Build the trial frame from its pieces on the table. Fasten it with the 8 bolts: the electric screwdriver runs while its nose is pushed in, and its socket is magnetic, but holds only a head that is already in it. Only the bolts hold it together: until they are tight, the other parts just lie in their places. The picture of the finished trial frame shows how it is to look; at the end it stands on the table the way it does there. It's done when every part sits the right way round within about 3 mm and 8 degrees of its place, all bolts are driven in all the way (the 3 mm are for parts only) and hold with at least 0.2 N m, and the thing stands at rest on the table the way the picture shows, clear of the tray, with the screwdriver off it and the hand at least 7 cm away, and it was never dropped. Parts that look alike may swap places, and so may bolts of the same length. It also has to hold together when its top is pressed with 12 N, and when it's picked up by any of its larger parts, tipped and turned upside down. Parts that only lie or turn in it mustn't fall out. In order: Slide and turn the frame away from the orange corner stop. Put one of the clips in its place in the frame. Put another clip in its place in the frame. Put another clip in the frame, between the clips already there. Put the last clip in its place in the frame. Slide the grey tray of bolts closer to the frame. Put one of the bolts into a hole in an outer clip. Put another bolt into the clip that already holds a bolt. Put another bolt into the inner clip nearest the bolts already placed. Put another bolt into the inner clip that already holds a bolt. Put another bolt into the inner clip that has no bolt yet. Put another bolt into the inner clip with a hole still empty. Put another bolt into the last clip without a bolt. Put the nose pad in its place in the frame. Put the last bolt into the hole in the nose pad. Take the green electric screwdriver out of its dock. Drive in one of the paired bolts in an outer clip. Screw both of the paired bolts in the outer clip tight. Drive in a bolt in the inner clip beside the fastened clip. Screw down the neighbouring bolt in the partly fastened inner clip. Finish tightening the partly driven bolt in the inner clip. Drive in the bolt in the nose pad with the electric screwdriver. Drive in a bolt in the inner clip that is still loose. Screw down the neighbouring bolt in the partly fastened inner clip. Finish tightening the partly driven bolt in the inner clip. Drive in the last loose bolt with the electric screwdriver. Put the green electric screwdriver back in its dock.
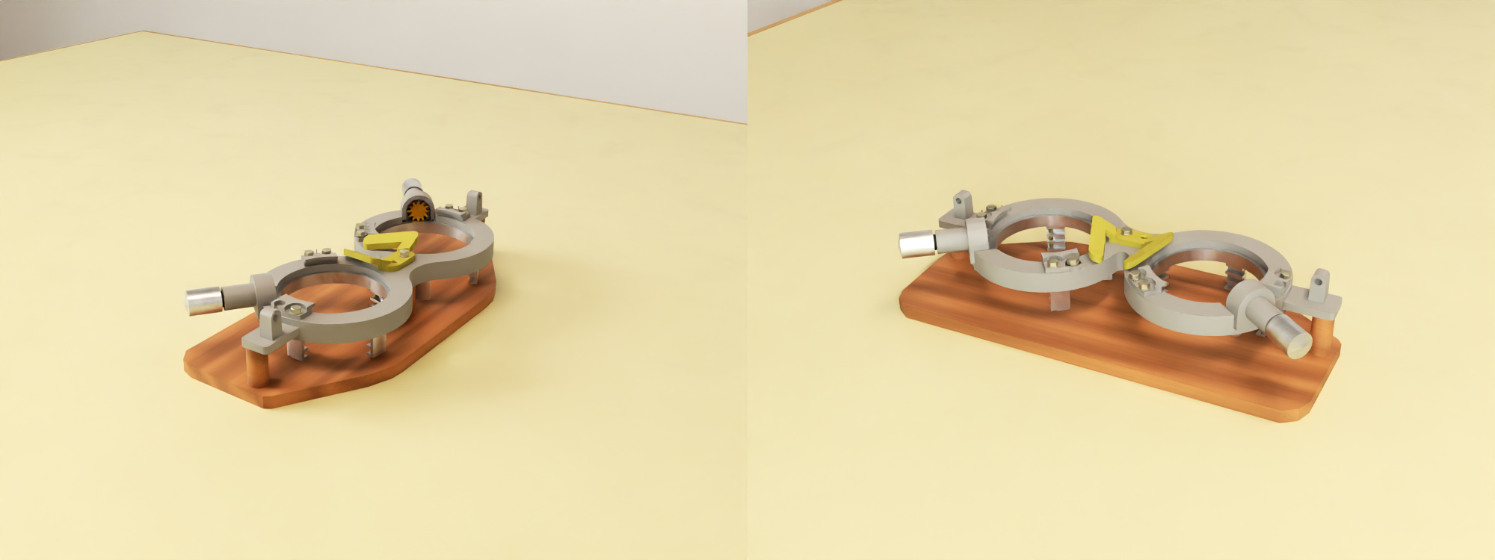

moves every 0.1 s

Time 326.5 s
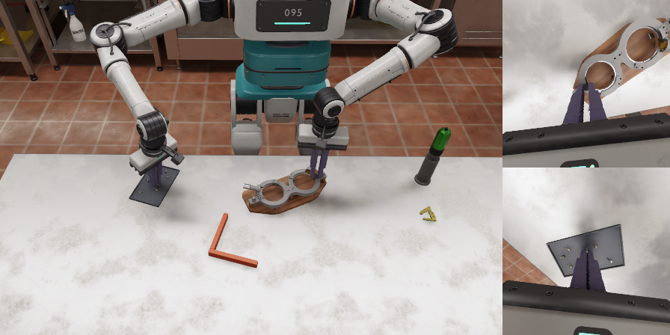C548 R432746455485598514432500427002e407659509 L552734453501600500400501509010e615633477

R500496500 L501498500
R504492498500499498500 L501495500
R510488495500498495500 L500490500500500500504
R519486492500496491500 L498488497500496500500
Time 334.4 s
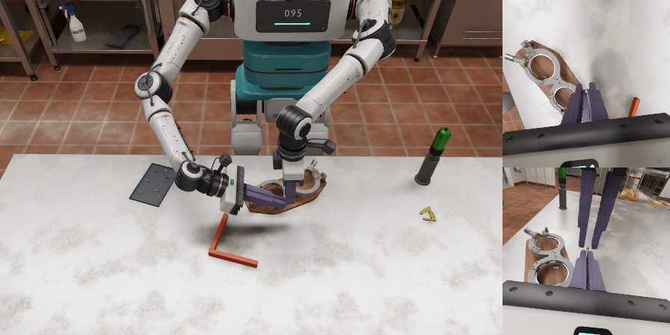C548 R527728422592540498498500400002e436686491 L530723422503600501500501400014e578638475

hold
hold
L500500500500500500497
hold
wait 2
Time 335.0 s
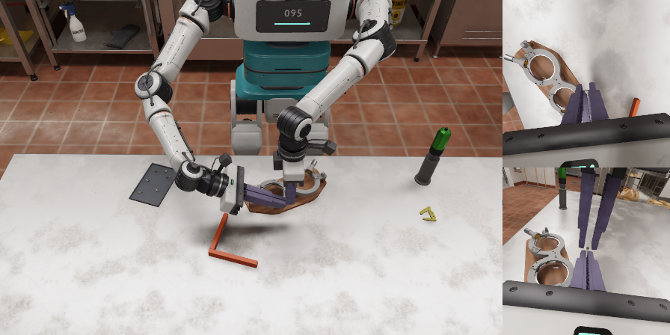C548 R527728422592540498498500400002e436686491 L530724422503600500500500400011e578638475

L500500500500500500497
hold
L499500500500500500497
hold
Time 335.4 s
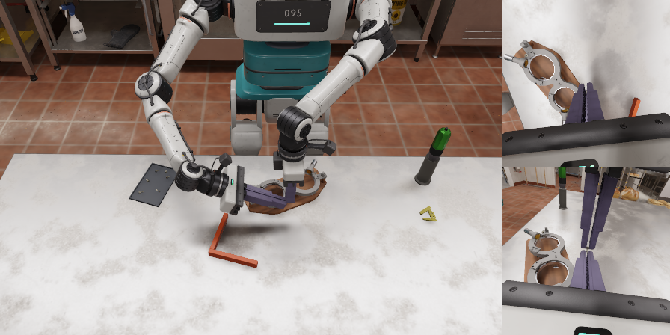C548 R527728422592540498498500400002e436686491 L530724422503600500500500400005e578638475

R501500500 L500500500
hold
hold
L500500500500500500507
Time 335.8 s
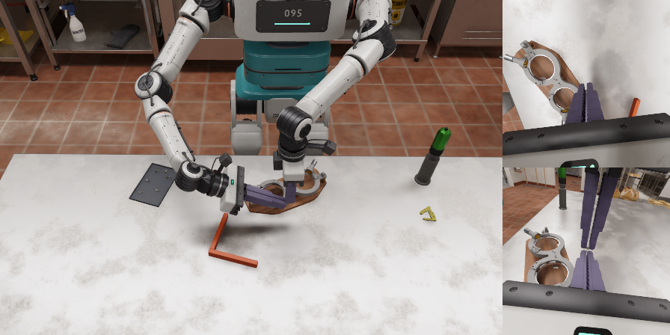C548 R527728422592540498498500400001e436686491 L530724422503600500500500400005e578638475

hold
hold
hold
L499500500
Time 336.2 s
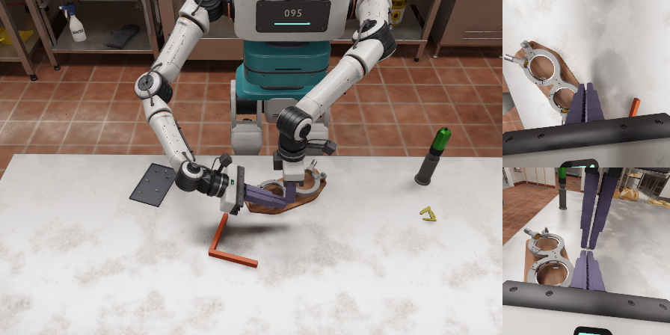C548 R527728422592540498498500400001e436686491 L530724422503600500500500400005e578638475

hold
hold
hold
hold
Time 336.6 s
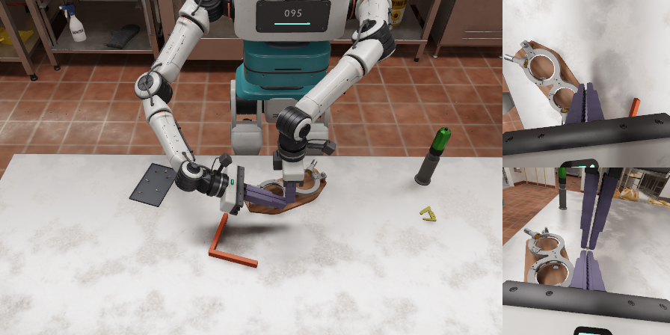C548 R527728422592540498498500400002e436686491 L530724422504600500500500400005e578638475

hold
hold
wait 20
R500500500500500500514
R500500500500500500508
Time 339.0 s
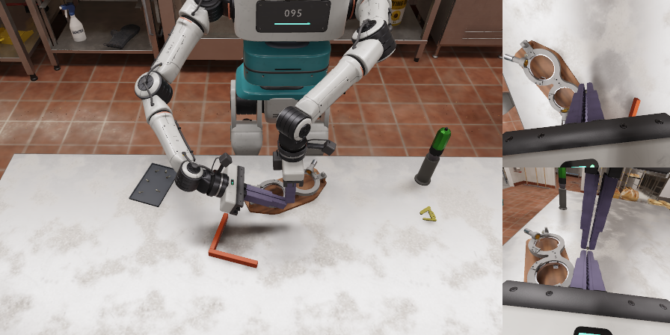C548 R527728422592540498498500400002e436686491 L530724422503600500500501400005e578638475

hold
hold
hold
hold
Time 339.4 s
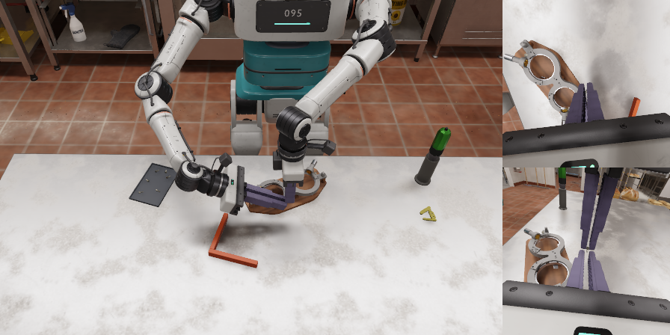C548 R527728422592540498498500400009e436686491 L530724422503600500500500400005e578638475

R499500500
R495500500 L501499500
R489500500 L501498500500502500500
R484498500 L502498502500505500500
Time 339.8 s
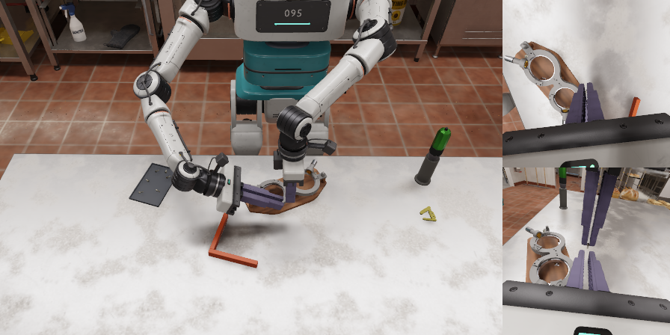C548 R524728422592540498498500400009e435686491 L530723422503600500497500400005e578638475

R481496500501500501500 L504499505501510500500
R481492500502501501500 L507499509501517500500
R480490502505502502500 L510500513501523501500
R478491505511505504500 L512502515501529501500
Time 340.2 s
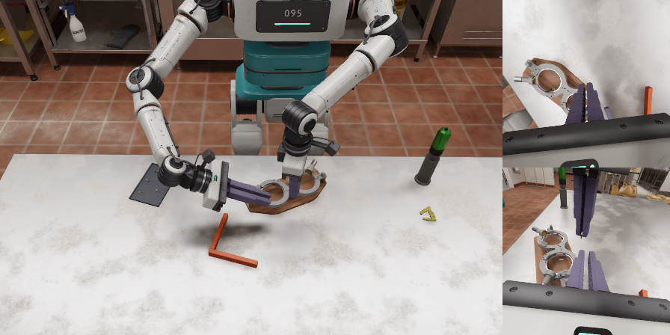C548 R515725423591542498495506400009e430683493 L534723427503600500469501405005e584635474

R475495506518508506500 L513503516502533501500
R469500508523511509500e480479506 L514503517502535501500
R464505510527514511500 L515503518502535501500e523493502
R462507511528517511500 L515503518501535501500
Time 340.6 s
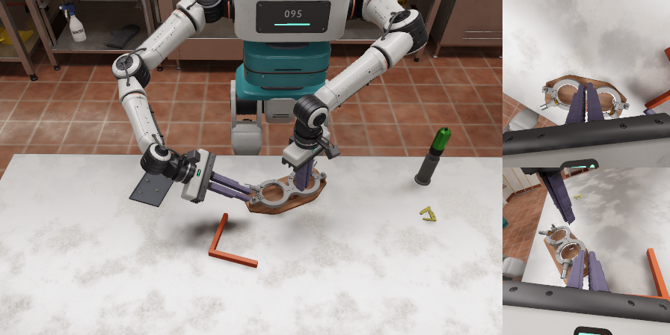C548 R501725427584555500474539412009e421675496 L540724434502600501425502434005e595632474

R462508512528519511500 L514503518501535501500
R462509511528520512500 L515504518501535501500
R462508510527520512500 L515504518501535501500
R461508511526521512500 L515503518501534501500
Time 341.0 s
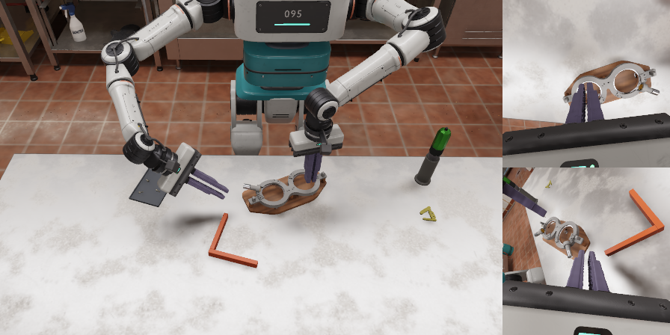C548 R484729432573569501443562446009e414668501 L546726442501600500402501482005e606631476

R460509511524523513500 L514503518501533500500
R461509510523524513500 L512505517501531500500
R462508508522525513500 L510508514501527501500
R463508509521526513500 L508509510501519501500
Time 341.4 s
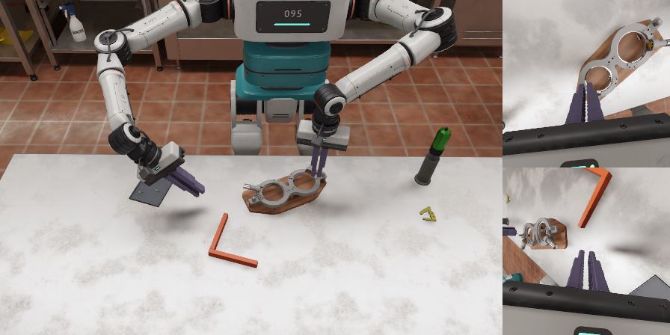C548 R467733436559581502419559495009e410662505 L551729449500600501403500526005e614632477

R462508510520527513500 L506509507500512500500
R461508509519528513500 L502507503500506500500
R461508508518528513500e496489504 L501506500
R462508508516529514500
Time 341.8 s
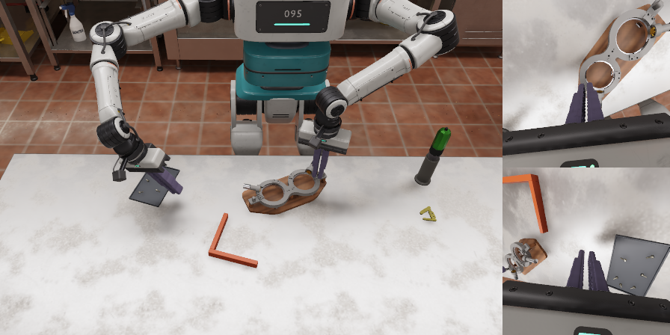C548 R450737440544590505419537544009e407658508 L552732450501600501406500534005e616634477

R462508509515530514500
R463508511513530514500
R463507510511529514500
R467507509510526512500
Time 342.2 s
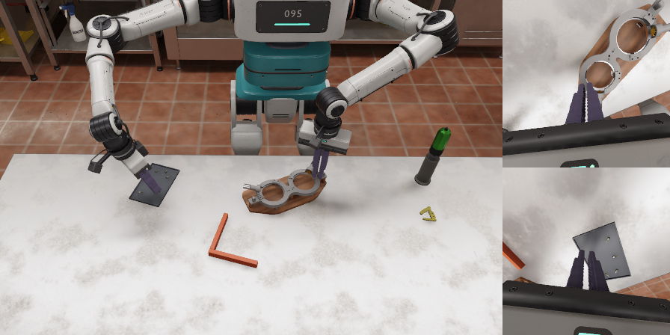C548 R433740445527596507442511581009e405655512 L552732450500600501406500533005e616634477

R472506508507522510500
R480504506504516508500
R489502503503510505500
R496501501
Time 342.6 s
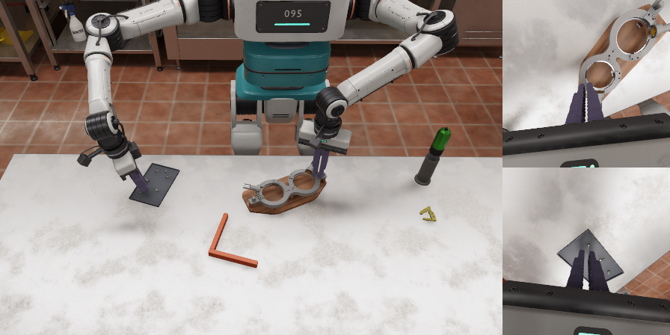C548 R426742447519598508461500592009e404655513 L552732450500600501406500533005e616634477

hold
hold
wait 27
R500501501
R500502501
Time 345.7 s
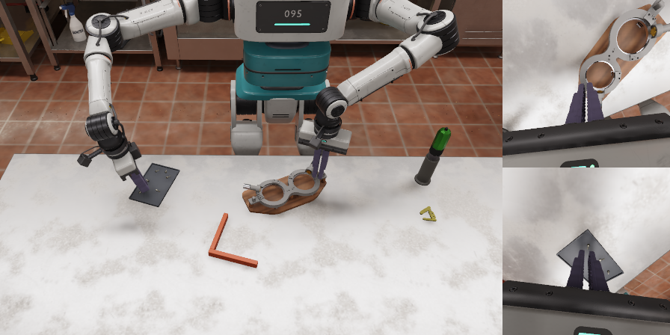C548 R426742447519598508460500592009e404655513 L552732450500600501406500533005e616634477

R500503501 L500501501
R499505500 L500503501
R499507500 L500504500500499500500
R500507499 L500503500500498500500
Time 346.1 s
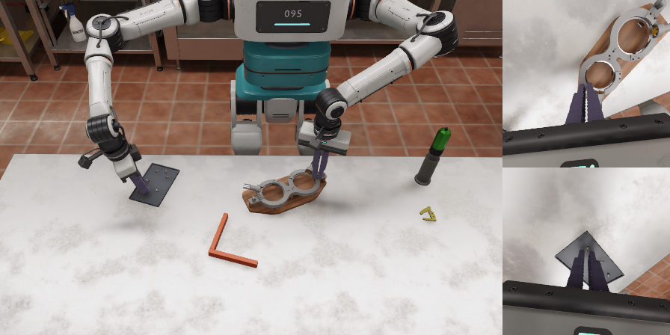C548 R426744447519598508460500592009e404655513 L552733450500600501405500532005e616634477

R500506500 L501503500499496500500
R500504501 L501502500499494500500
R500503500 L501501500500492500500
R500501500 L500501500500491500500
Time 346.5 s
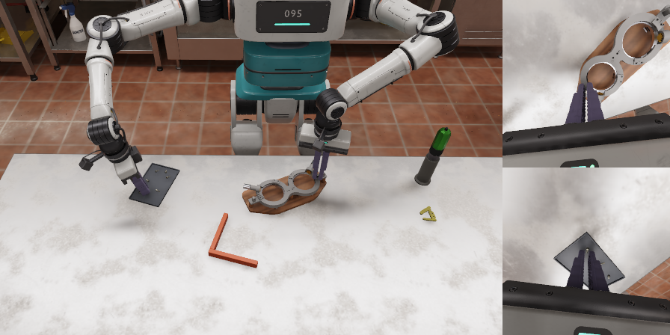C548 R426746447519598508460500592009e404656512 L553734450500600500403500522005e616634477

L500501500500491500500e497496500
L500500500500492500500
L500500500499494500500
L501501500500496499500
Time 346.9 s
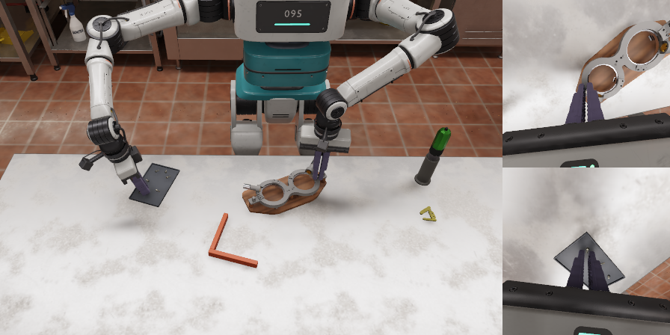C548 R426746447519598508460500592009e404656513 L553734450500600500401500512005e615633477

L500500500500498500500
L500500500500499500500
hold
L500500500
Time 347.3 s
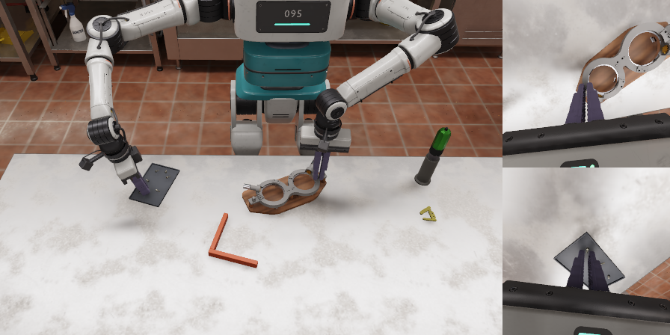C548 R426746447519598508460500592009e404656513 L553734450501600500401501510005e615633477

R500501500500500500491
hold
hold
hold
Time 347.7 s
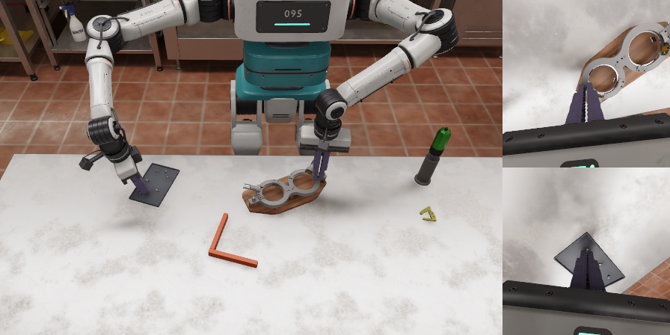C548 R426746447519598508460500592002e404656513 L553734450501600500401501510005e615633477

hold
hold
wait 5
L499501499
L500502499
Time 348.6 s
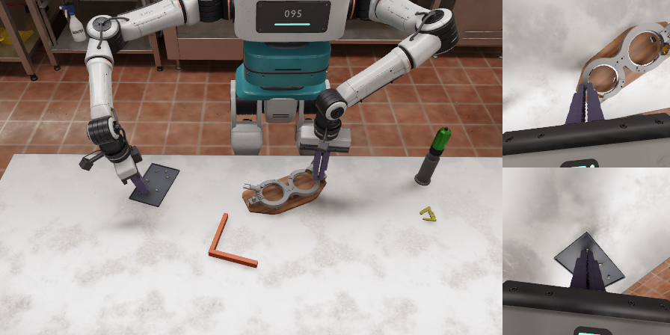C548 R426746447519598508460500592002e404656513 L553734450501600500401501510005e615633477

L500502499
L501502499
hold
hold
